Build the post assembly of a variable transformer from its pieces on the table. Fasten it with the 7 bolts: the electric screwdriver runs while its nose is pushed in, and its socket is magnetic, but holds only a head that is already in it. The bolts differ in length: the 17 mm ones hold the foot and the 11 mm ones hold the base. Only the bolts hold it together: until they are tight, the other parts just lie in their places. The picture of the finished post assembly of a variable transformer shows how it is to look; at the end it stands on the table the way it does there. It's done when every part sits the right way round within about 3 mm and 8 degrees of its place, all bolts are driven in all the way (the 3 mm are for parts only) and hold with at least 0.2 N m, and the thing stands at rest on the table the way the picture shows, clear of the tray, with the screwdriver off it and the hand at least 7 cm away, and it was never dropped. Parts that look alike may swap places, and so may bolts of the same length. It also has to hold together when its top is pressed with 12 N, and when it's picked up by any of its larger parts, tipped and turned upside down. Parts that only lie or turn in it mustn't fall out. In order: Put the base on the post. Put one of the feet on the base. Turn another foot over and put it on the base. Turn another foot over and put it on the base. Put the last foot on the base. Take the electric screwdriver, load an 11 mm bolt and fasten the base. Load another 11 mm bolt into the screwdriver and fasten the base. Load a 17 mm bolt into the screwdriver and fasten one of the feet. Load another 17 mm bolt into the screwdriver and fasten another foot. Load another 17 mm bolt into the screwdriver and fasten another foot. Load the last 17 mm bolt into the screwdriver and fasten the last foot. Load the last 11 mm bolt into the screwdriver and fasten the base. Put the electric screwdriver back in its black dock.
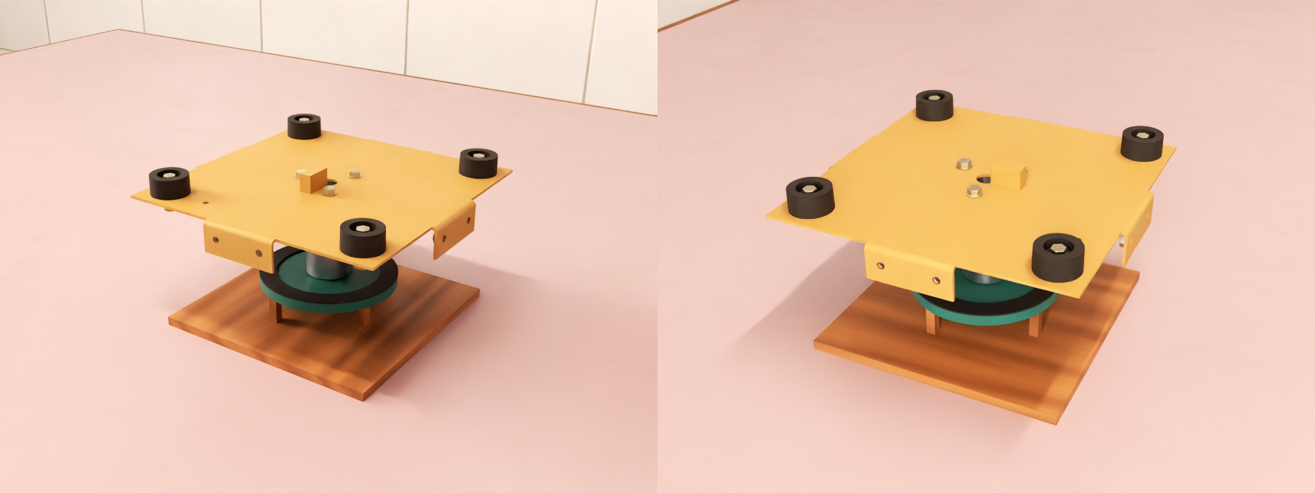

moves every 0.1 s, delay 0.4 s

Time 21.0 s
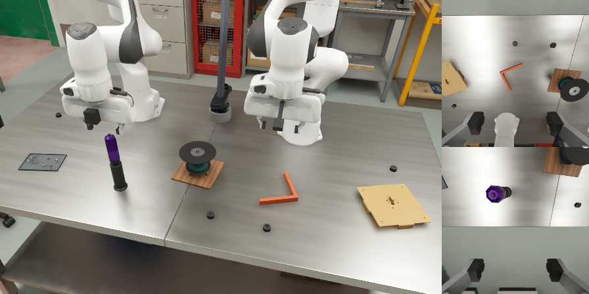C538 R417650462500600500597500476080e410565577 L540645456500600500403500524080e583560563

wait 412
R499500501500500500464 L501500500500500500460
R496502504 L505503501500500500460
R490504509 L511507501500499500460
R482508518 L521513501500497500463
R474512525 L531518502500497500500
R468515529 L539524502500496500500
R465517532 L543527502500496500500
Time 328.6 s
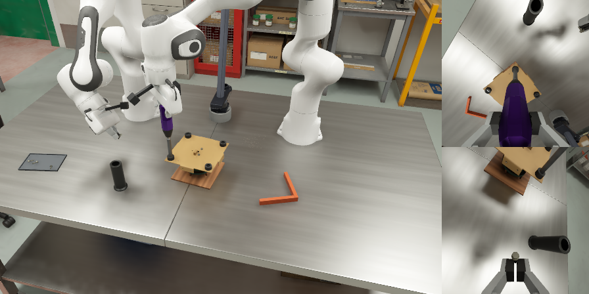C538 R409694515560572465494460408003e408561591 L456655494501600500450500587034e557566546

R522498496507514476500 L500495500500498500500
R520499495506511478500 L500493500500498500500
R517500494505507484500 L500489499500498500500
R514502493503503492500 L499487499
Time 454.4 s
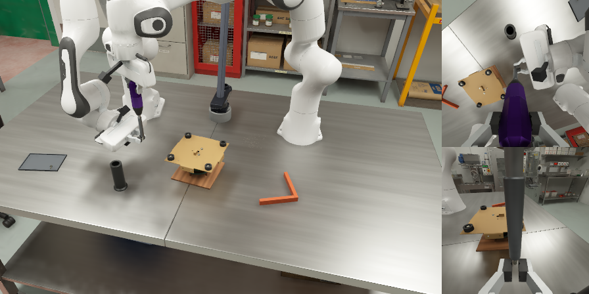C538 R431692510589519458457501410008e393569570 L431643509500600500429500570035e544572545

R467506503490494524500 L549499504
R466509500489491528500 L552500504
R465510499489489528500 L551500504
R466509498490488528500 L550501503
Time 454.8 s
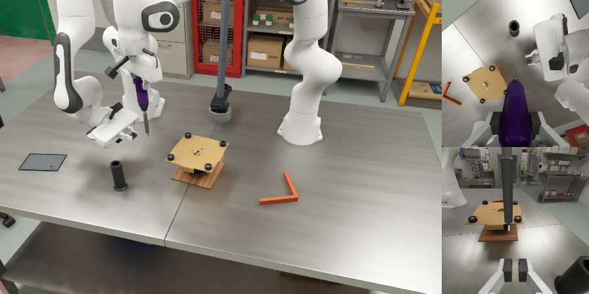C538 R422691513588523458458495409008e392568574 L438639510499600500429500570035e551568548

R467508498491487528500 L550501502
R468508498492485527500 L550501503
R469509498493484527500 L550500504
R468508497493482526500 L550500503
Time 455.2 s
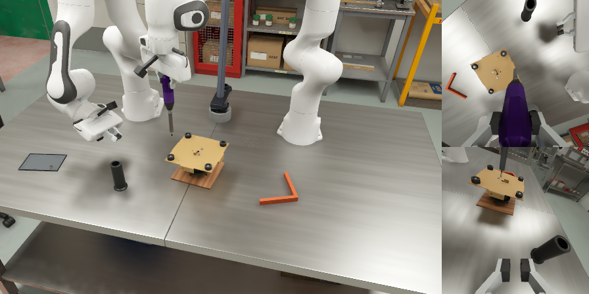C538 R405695514578551464481464409013e396564581 L462640512499600500429499570035e573560559

R468507497495481526500 L549503502
R467508498497481525500 L543508502
R468508498498479525500 L534511501e524506510
R468508499499478524500 L519511501
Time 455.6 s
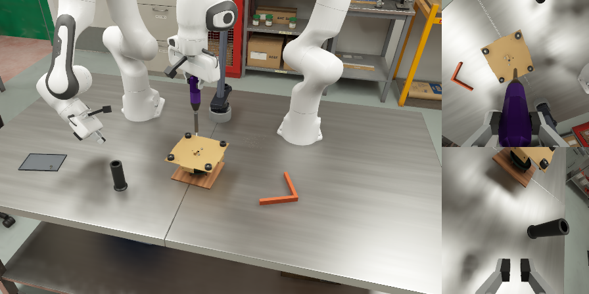C538 R391699513560575472518453414013e398564582 L484641513499600500429500570035e590560568

R468508499500477523500 L507510500500500499500
R467509499502477522500
R467509499504477521500 L500501500
R467508498505476519500
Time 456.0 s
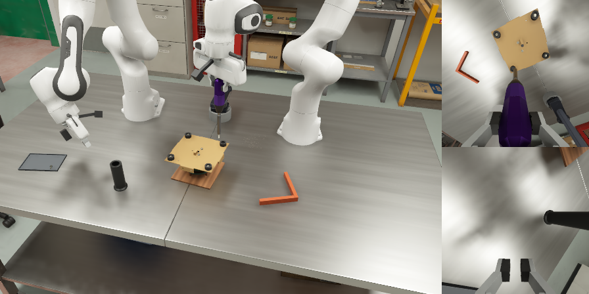C538 R378702512540590482554461426013e397564581 L500644513499600500429500570035e600562574

R466508497504474516500
R463511497502472509500
R461515497500472503500
R467516498499474500500e474514488
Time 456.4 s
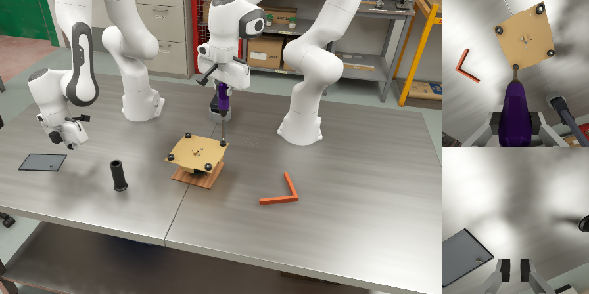C538 R364705512514599495585485450013e394566577 L502647513500600500429500570035e601562574

R477516498499478500500
R487515499499488501500
R495514501
R499508500
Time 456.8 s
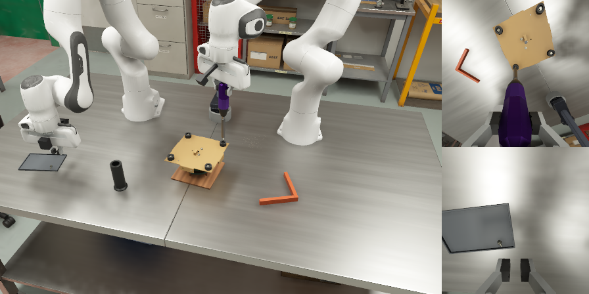C538 R348710511500600501599500489013e388570571 L502647514500600500429500570035e601562574

R500503500500501500500
hold
hold
hold
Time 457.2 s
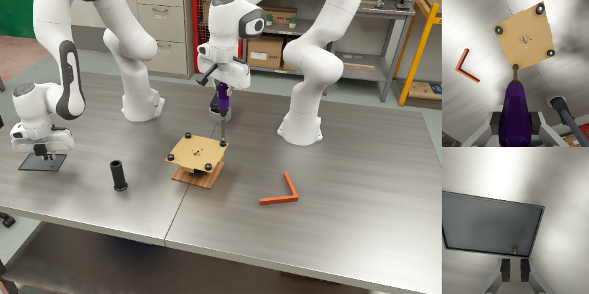C538 R342716511500600500600500510013e381575567 L502647514500600500429500570035e601562574

hold
hold
hold
hold
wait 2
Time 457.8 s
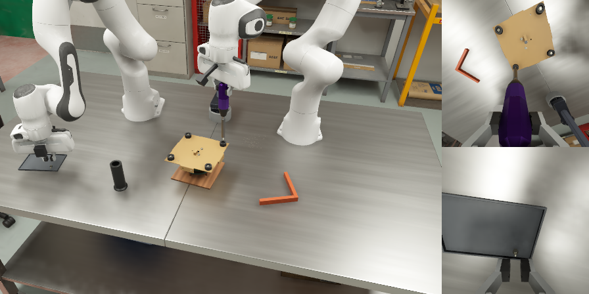C538 R342717511500600500600500509013e380575566 L502647514500600500429500570035e601562574

hold
hold
hold
hold
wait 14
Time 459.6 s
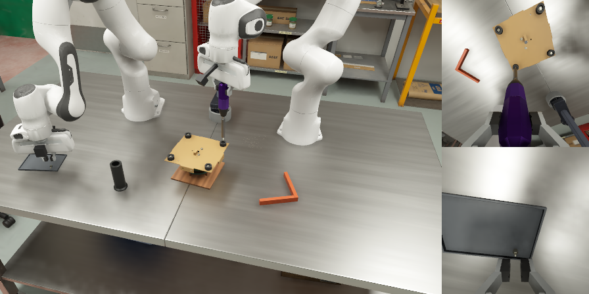C538 R342717511500600500600500509013e380575566 L502647514500600500429500570035e601562574

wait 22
R500501500
R500504500 L500500500
R500508500 L500501501
R500511500 L500502501
R501512500 L500502500
R501510500 L500502500
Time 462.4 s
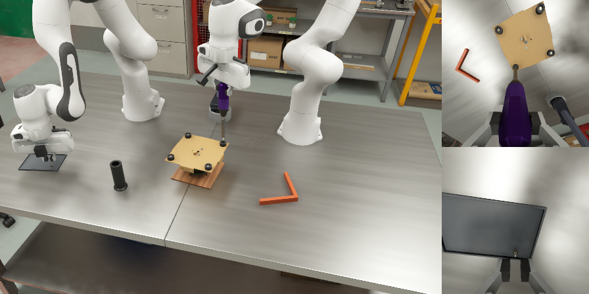C538 R342717511500600500600500509013e380575566 L502647514500600500429500570035e601562574

R500507500 L500501500
R500504500 L500501500
R500502500
R500502500
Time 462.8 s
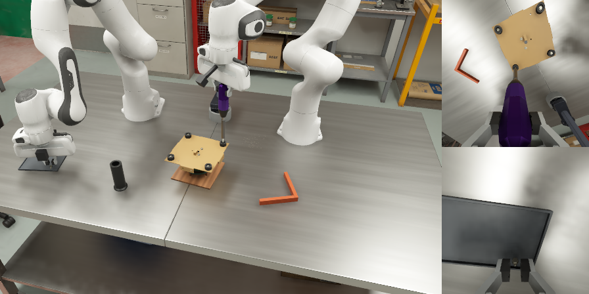C538 R342722511500600500600500509013e378578564 L502648514500600500429500570035e600562573

L500500500
hold
R500500500500501500487 L500501500
hold
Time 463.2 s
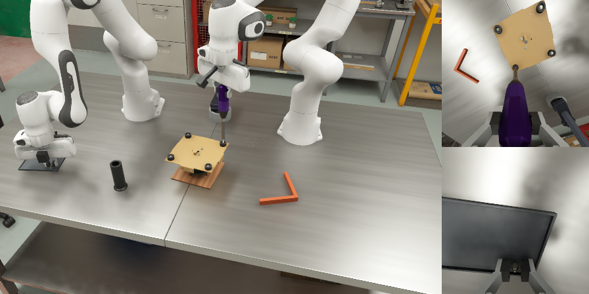C538 R342723511500600500600500509013e377579562 L502649514500600500429500570035e600562573

L500500500
L500500500
L500501500
L500501500
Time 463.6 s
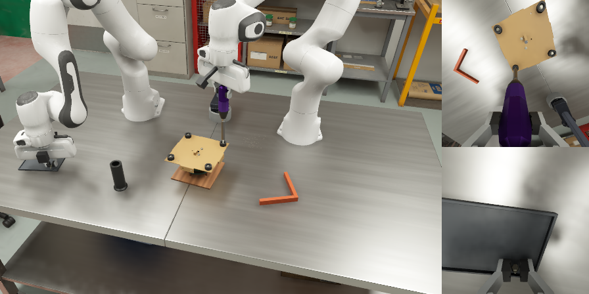C538 R342724511500600500600500508009e377580562 L502650514500600500429500570035e600562573

L500501500
hold
hold
hold
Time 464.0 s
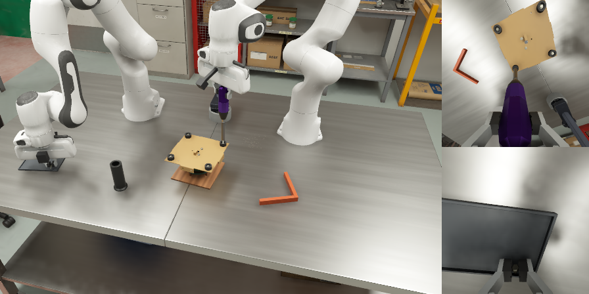C538 R342724511500600500600500508008e377580562 L502650514500600500429500570035e600562573

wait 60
R500498500
R500492500 L500500500
R500488502500503500500
R500489507500510500500 L500501500
